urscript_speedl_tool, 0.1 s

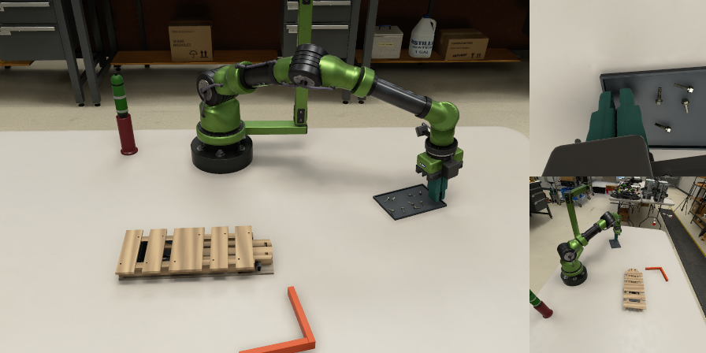R 417 696 965, 14 99 6, -90 15 -41, 6. Camera 723, 0 56 83, 100 0 0

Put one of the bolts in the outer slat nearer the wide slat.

speedl(in_tool([-0.008, 0.091, -0.156, -0.23, 0.15, 0.32]), a=5)
rq_move(242)
